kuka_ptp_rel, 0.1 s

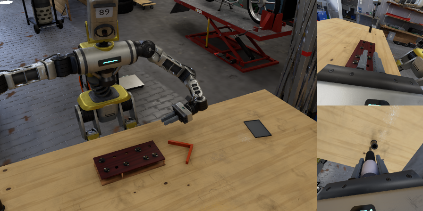R joints 98 78 -86 63 -93 101 -45, 398 -601 1031, 1 2 -100, 50 -87 -1, 34. L joints 18 51 -26 97 -49 69 -84, 400 151 944, 0 -98 -19, -100 0 1, 17. Torso joints 417. Base. Camera 1406 -425 1794, -74 40 -55, 47 88 0

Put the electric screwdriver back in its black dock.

R: PTP_REL {A1 -0.52, A2 -0.50, A3 -0.12, A4 -1.99, A5 -0.06, A6 -0.71, A7 -1.48}
R: GRIP(24.6)
L: PTP_REL {A1 0.00, A2 -0.03, A3 -0.02, A4 -0.05, A5 -0.01, A6 0.01, A7 -0.04}
